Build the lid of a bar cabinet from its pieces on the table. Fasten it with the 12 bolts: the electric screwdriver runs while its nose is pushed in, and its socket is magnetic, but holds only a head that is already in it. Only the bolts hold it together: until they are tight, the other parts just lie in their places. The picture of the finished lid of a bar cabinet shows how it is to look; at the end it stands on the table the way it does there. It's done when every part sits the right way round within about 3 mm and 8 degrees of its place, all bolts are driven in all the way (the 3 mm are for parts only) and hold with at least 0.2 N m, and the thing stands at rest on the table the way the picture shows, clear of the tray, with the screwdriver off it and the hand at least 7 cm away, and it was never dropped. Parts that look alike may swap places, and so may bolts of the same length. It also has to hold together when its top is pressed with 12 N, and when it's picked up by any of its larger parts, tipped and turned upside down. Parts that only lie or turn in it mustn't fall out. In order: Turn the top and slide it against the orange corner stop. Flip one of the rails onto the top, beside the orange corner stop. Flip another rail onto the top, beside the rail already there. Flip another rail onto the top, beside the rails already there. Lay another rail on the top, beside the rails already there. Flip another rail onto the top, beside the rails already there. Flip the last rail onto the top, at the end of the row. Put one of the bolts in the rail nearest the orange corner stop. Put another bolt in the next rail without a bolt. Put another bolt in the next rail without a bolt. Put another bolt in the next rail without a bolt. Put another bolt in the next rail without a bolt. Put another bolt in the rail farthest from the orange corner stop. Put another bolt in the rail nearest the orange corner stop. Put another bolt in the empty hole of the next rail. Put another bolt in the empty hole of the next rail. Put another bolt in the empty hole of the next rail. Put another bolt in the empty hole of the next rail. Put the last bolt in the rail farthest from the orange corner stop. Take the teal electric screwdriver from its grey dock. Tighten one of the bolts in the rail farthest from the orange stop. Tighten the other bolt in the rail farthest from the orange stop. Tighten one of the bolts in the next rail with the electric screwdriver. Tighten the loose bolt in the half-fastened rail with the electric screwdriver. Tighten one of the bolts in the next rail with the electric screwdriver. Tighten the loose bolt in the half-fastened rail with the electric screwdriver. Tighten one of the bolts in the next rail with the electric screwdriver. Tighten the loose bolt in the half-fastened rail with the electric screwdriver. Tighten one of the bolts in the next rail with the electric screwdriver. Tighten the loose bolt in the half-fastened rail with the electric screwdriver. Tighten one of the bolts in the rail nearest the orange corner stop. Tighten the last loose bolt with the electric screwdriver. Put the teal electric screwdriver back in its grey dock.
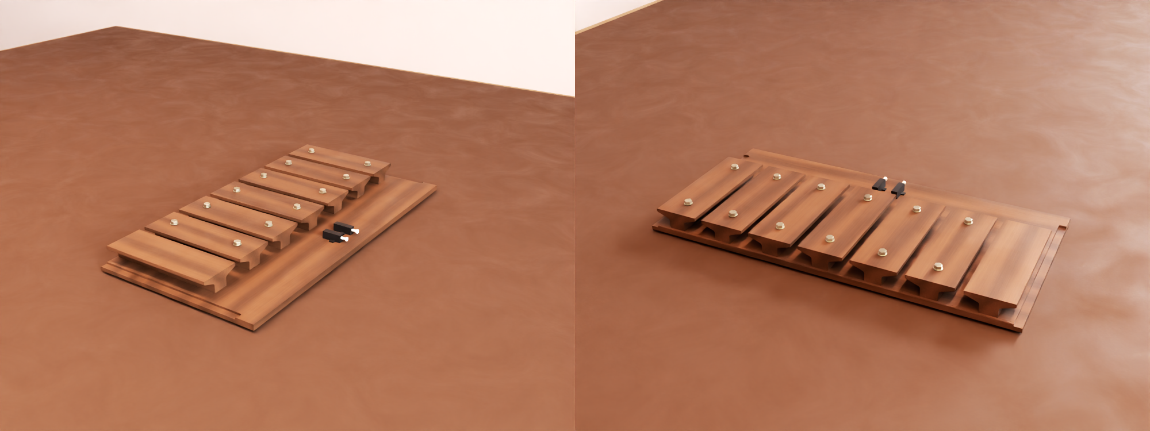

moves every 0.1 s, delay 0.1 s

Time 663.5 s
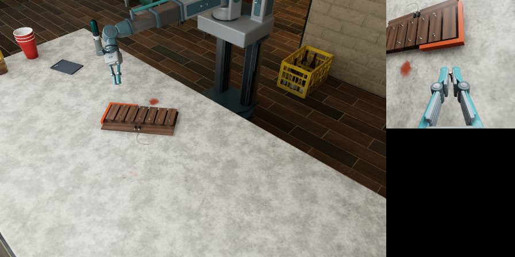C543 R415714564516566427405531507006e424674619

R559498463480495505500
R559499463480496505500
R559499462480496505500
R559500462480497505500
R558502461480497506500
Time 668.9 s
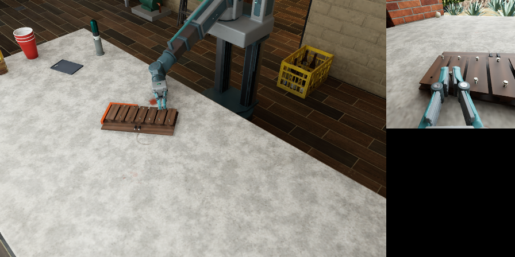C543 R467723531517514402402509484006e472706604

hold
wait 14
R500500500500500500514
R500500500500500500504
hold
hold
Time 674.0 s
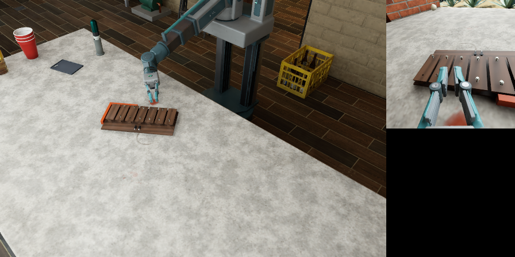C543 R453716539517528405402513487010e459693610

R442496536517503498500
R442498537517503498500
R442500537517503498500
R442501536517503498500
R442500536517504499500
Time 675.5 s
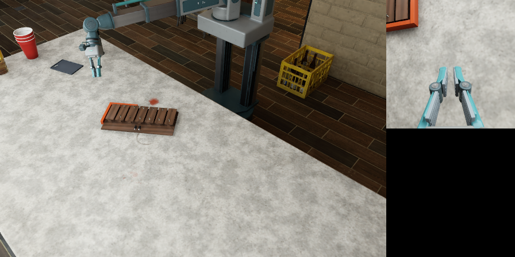C543 R382715583508583445403519515010e400667626

R441504536517505501500
R441504535517505501500
R441504535517506501500
R442504535517506502500
R442505537516506502500
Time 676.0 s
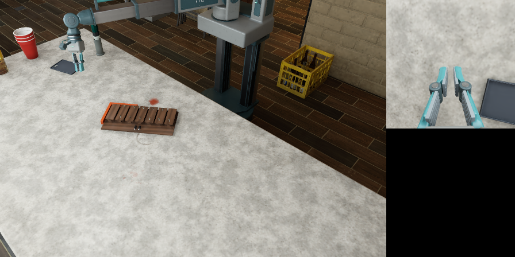C543 R357716598504594466404514526010e378663627

R442505538516506502500
R441506537516506502500
R442506536517506503500
R443508536516506503500
R446510536516506503500
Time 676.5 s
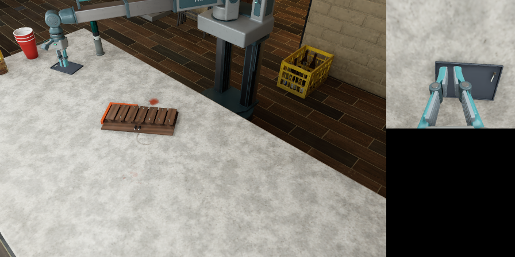C543 R333719614500599488407504536010e356663629

R456514529513504503500
R470516520509503502500
R484513510
R494507504502501501500
hold
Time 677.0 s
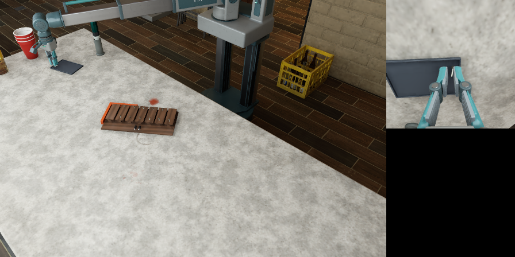C543 R316725625497600505409495542010e341668630

hold
hold
hold
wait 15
R499502500
R498503499
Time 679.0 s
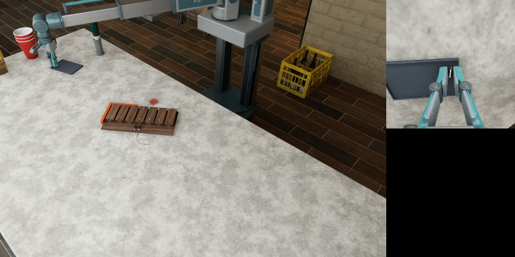C543 R316725625496600506409494542010e341668630

R498506498
R499506498
R500507499
R500506500
R500505500
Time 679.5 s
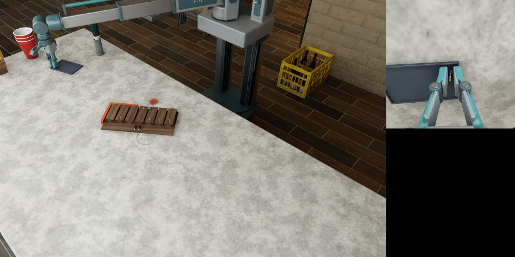C543 R315727624496600506409494542010e341670629

hold
R501502499
R502502499
R503503498
R504503498
R504503498
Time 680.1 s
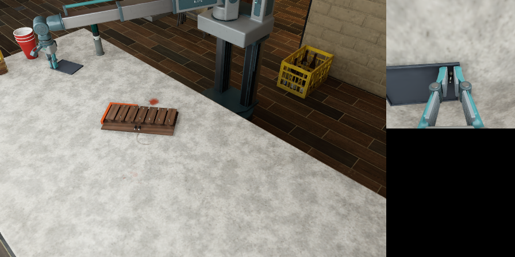C543 R315728624496600506410494542010e341671629

R504503498
hold
hold
hold
hold
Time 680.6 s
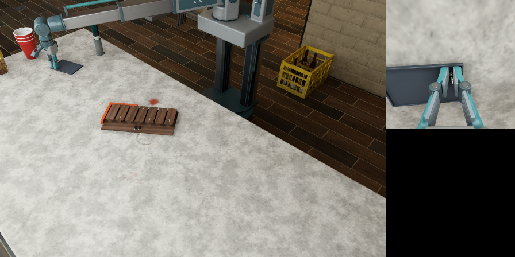C543 R317728624496600506409494542009e342671628

hold
hold
hold
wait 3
R500501500500500500490
hold
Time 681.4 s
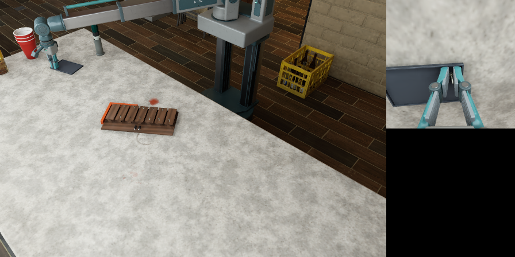C543 R317728624496600506409494542009e342671628

hold
hold
hold
hold
hold
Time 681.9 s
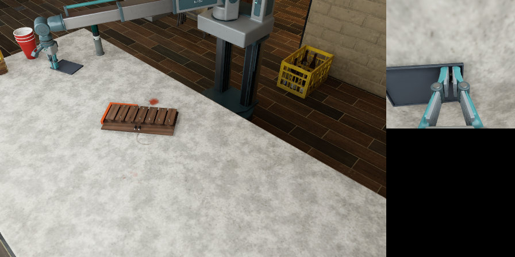C543 R317728623496600506409494542006e342671628

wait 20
R500499500
R502493499
R508487495498499500500
R522482485494498499500
R537483476490496498500
R549486468487495498500
R556489465486495498500
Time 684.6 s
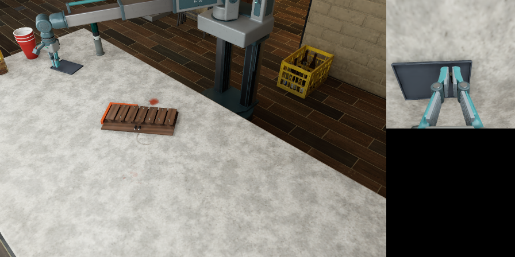C543 R322724620497600500409497541006e348667628

R558490463485495498500
R559492463484495498500
R560493464484495498500
R561494465484495498500
R561495466484495498500
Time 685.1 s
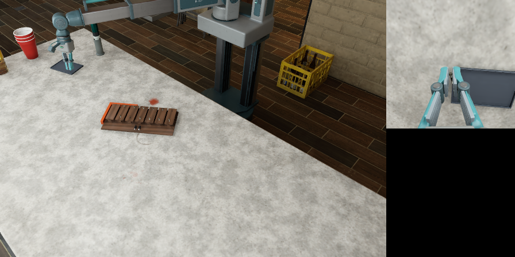C543 R346719605500598479406507533006e370664626

R561496466484495498500
R560496466483495499500
R560496466483495499500
R559495466483495499500
R560496465484495499500
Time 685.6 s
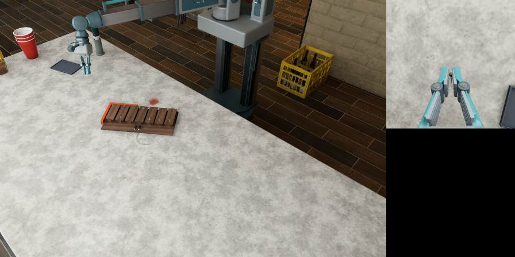C543 R372717590504590457404515524006e392666625

R560496464484495500500
R561497464484496500500
R562498464483496500500
R562498464483496500500
R561498464483496501500
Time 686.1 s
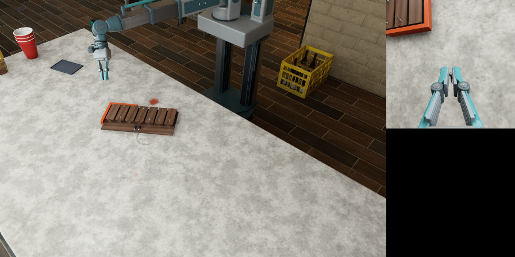C543 R397716575507578438403520513006e415671623

R561497464484496501500
R560496465484496501500
R560495465484496501500
R560496466483497501500
R560497466483497501500
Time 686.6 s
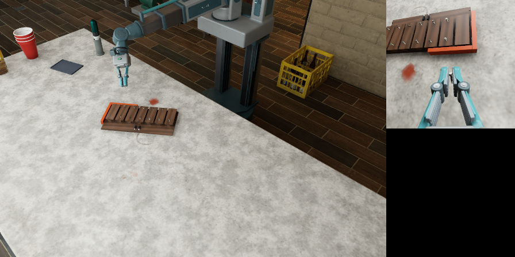C543 R426714559510560420402520502006e442679618

R560498467483497501500
R559498466483497502500
R559499466484497502500
R559500466484498502500
R560502466484498502500
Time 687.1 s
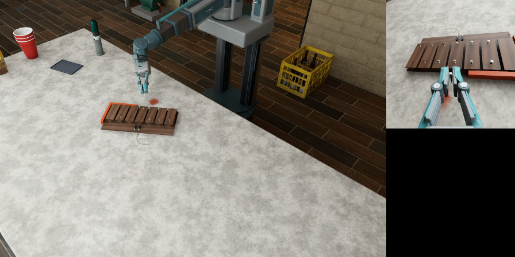C543 R448713546512541410402517494006e459686614

R559504466483498502500
R558507467484498502500
R551509470486499502500
R536513479490499501500
R520514488
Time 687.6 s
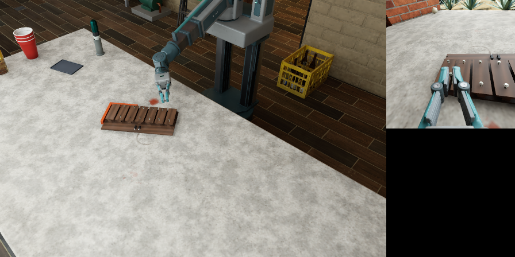C543 R474716531513518403401512489006e482699604

R507511495497499500500
hold
hold
hold
hold
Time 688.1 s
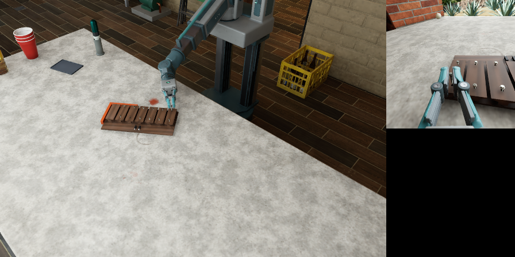C543 R477719529514515402401511487006e483703603

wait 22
R501501500501501501500
R502501500502501502500
R502502500
R501502500
R500503500
R500503500
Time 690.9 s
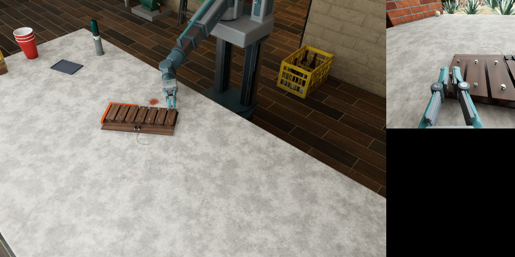C543 R478720529513517402401509488006e484702603

hold
R500502500
R500503500
R500504500
R500505500
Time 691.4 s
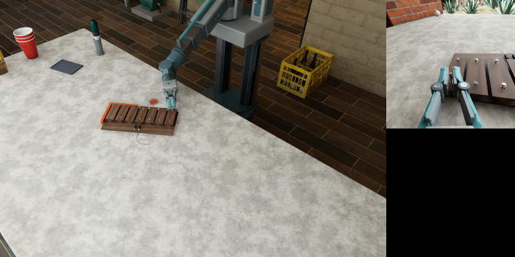C543 R478721529513517402401509488006e484703603

R500505500
R500505500
R500504500
R500503500
hold
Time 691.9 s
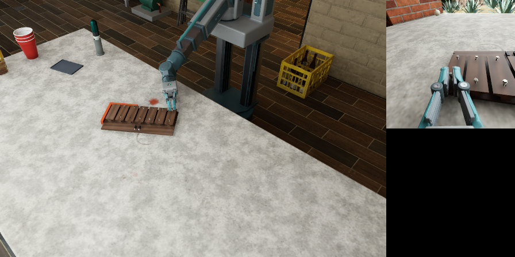C543 R478723529513517402401509488006e483705603

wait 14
R500500500500500500515
R500500500500500500504
hold
hold
hold
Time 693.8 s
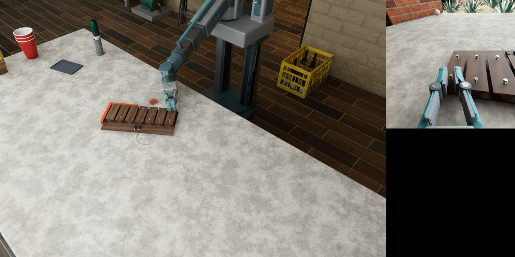C543 R478723529513517402401509488010e483705603

hold
hold
hold
hold
hold
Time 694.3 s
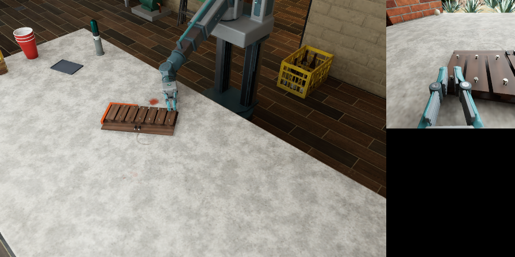C543 R478723529513517402401509488010e483705603

hold
hold
hold
hold
hold
hold
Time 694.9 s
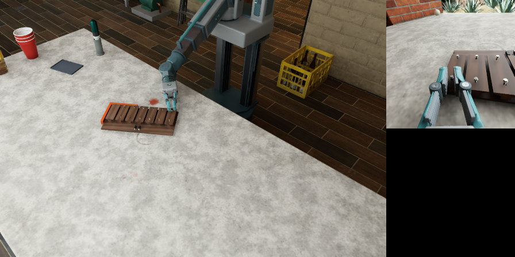C543 R478723529513517402401509488010e483705603

hold
hold
hold
hold
hold
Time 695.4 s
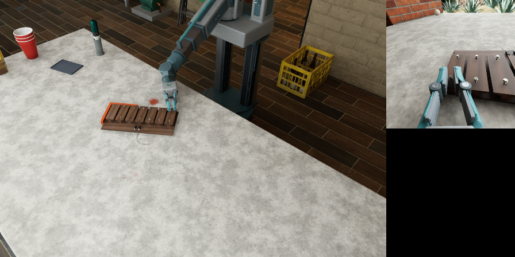C543 R478723529513517402401509488010e483705603

hold
hold
hold
hold
hold
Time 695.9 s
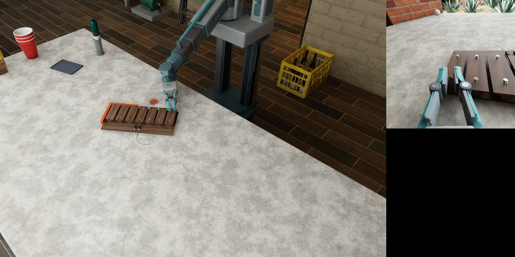C543 R478723529513517402401509488010e483705603

hold
hold
hold
hold
hold
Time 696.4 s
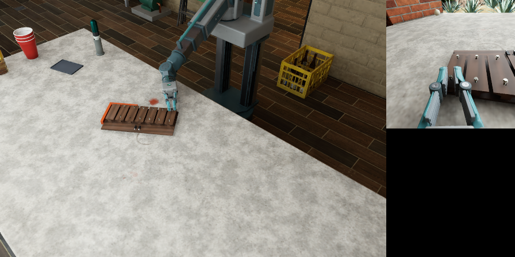C543 R478723529513517402401509488010e483705603

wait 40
R500498500
R500493500
R500485500
R500477500e501476500
R500470500e501468500
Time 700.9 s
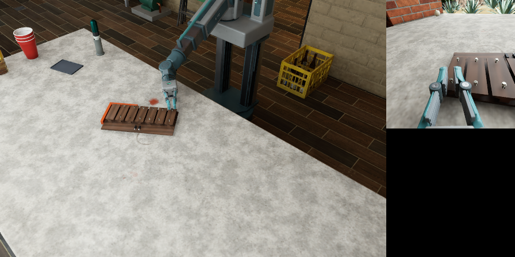C543 R478720529513517402401509488010e483704603

R500463500e500461499
R500460500e500458499
R500458500e500455499
R500458500e500454499
R500459500e500454499
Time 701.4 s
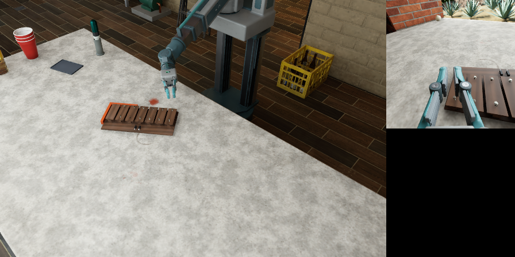C543 R478704529513517402401509488010e484689603

R500461500e500456499
R500465500e500460499
R500472500e500466499
R500480500e500474499
R500488500e500482499
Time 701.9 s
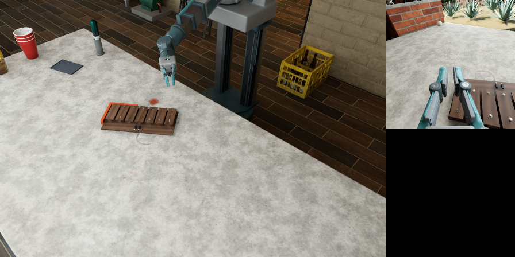C543 R478689529513517402401509488010e484673603

Re500489499
hold
hold
hold
hold
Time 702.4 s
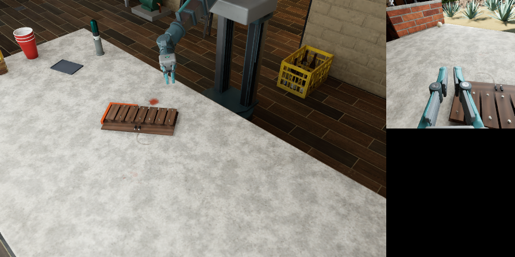C543 R478687529513517402401509488010e484670603

hold
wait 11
R500498500
R500493500
R499484502501500501540
R494474506502500502540
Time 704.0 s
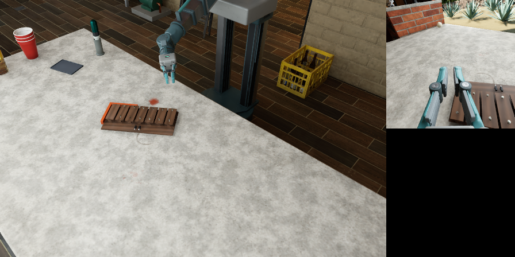C543 R478686529513517402401509488010e484669603

R487466515504500504540
R477464528507499508540
R469466540510497511532
R462473549513496514500
R458479552514496515500
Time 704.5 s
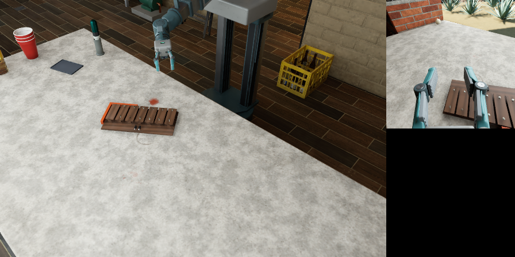C543 R472673536513525404401502487053e479654610

R456486554514495515500
R455490554514495515500
R454493554515494514500
R454494553515493514500
R454495554515492514500
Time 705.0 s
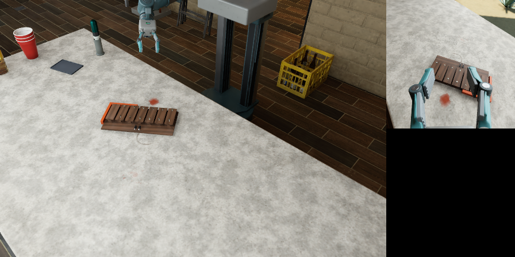C543 R454667559512546412403485479056e466639625

R454496555515491514500
R455496556515491514500
R456497556516491514500
R455498555516490513500
R454499554516489512500
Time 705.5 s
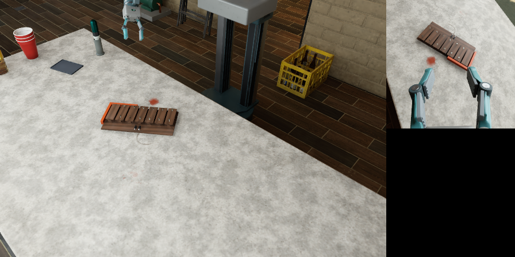C543 R435665582510566426411472463056e450628637

R453501554515489511500
R454503555515488511500
R455504555516488511500
R455505554516487510500
R454505554516487510500
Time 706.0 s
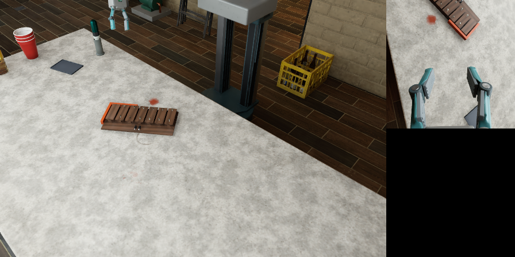C543 R416665606508582444424469443056e434621648

R453505555516487509500
R453505556516486508500
R453506556516486507500
R453508555516486507500
R454509555517486506500
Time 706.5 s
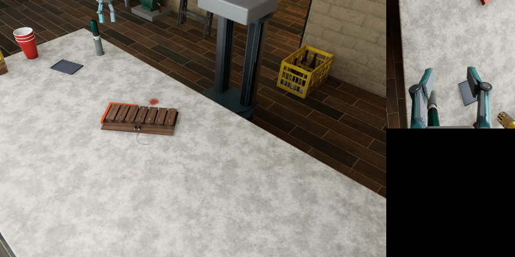C543 R397667629506594465440475424056e417617656

R456510556517485506500
R457511556517485505500
R457512554516485504500
R460514549515487503500
R468516536512490502500
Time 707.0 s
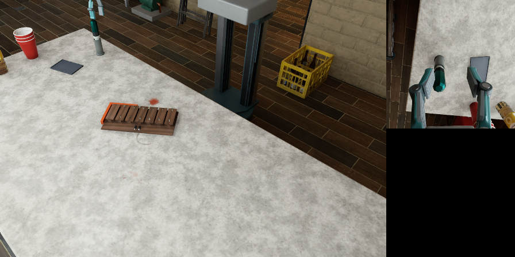C543 R378671653502599489459491409056e401617665

R478516523508493502500
R488511511504496501500
hold
hold
hold
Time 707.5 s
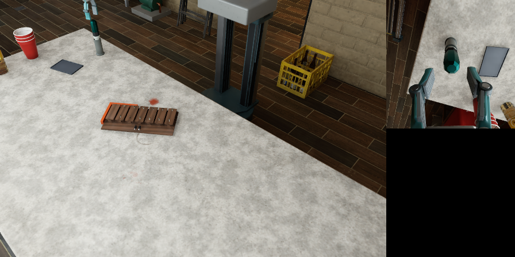C543 R369676664501600500468501405056e393621668

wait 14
R500502500
R500509499
R500518499
R500528499
R499536499
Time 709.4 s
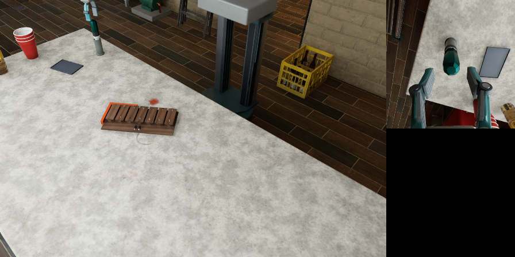C543 R369678663501600500468501405056e393623668

R499540499
R499539498
R500532498
R501522499
R501512500
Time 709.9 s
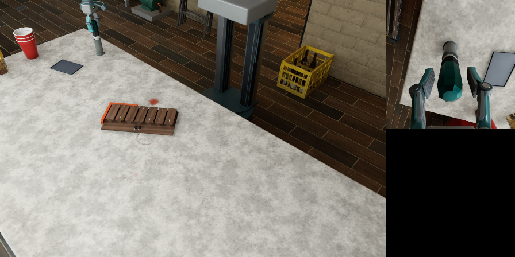C543 R369694663501600500468501405056e393636667

hold
hold
R500500500500500500460
R500500500500500500460
R500500500500500500460
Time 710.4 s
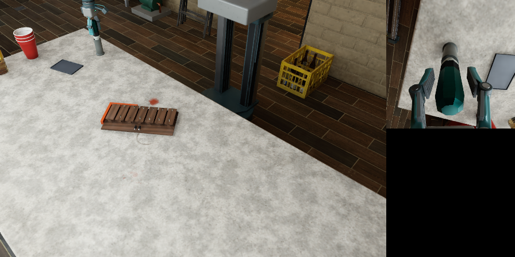C543 R369697663501600500468501405056e393639667

R500500500500500500460
hold
hold
hold
hold
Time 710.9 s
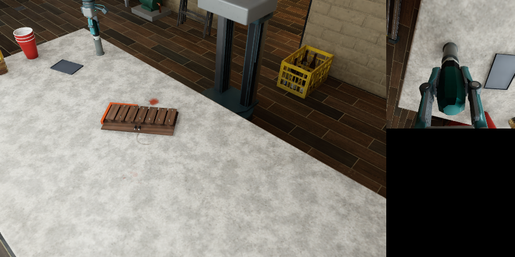C543 R369697663501600501468501405033e393639667

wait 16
R500497499
R499487499
R499474500
R499457501
R500448502
R501444501
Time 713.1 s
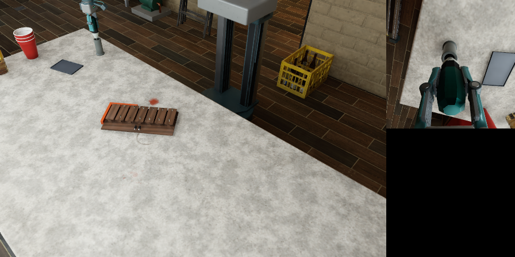C543 R369690662501600500468501405033e393633667

R505448495
R515460479500499500500
R526473462
R535485449500498500500
R539492445500498500500
